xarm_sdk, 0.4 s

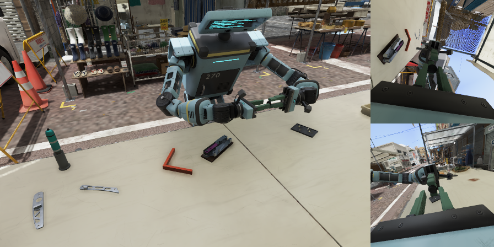R 588 -30 991, -1 100 0, 100 1 0, 32. L 589 9 990, 0 -100 0, 0 0 100, 23. Base. Camera 1271 -613 1413, -81 26 -52, 32 95 -3
right.set_servo_cartesian([588.3, -30.1, 990.5, -55.2, -89.8, -34.3])
right.set_gripper_position(248)
left.set_servo_cartesian([588.7, 8.6, 989.9, 90.0, -0.1, 0.2])
left.set_gripper_position(179)
base.move(0.0, 0.0, 0.0)

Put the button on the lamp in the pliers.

right.set_servo_cartesian([589.0, -16.4, 990.4, -41.9, -89.9, -47.6])
left.set_servo_cartesian([588.6, 8.5, 990.0, 90.0, -0.1, 0.3])
left.set_gripper_position(149)
base.move(0.0, -0.2, 0.0)
